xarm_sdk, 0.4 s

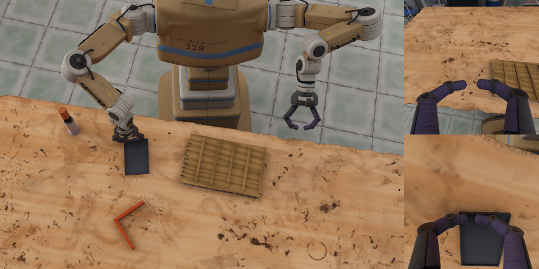R 387 -335 5, 0 0 -100, -2 100 0, 10, tips 0 -14 130, 0 13 130. L 458 297 233, 74 -6 -67, -9 -100 0, 17, tips 0 17 130, 0 -16 130. Base. Camera 1052 -116 1742, -37 4 -93, 5 100 2
right.set_servo_cartesian([387.3, -335.1, 5.0, -179.8, -0.2, -178.7])
right.set_gripper_position(67)
right.move_thumb(0.0, -13.6, 129.7)
right.move_index(0.0, 13.0, 130.4)
left.set_servo_cartesian([457.9, 297.3, 232.7, -179.7, -48.1, -5.3])
left.set_gripper_position(112)
left.move_thumb(0.0, 16.9, 130.3)
left.move_index(0.0, -16.3, 130.1)
base.move(0.0, 0.0, 0.0)

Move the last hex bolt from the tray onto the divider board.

right.set_servo_cartesian([387.3, -335.1, 4.7, -179.8, -0.2, -178.7])
right.set_gripper_position(1)
right.move_thumb(0.0, -7.1, 129.7)
right.move_index(0.0, 5.0, 130.4)
left.set_servo_cartesian([457.9, 297.3, 232.7, -179.8, -48.1, -5.2])
left.move_thumb(0.0, 17.0, 130.3)
left.move_index(0.0, -15.8, 130.0)
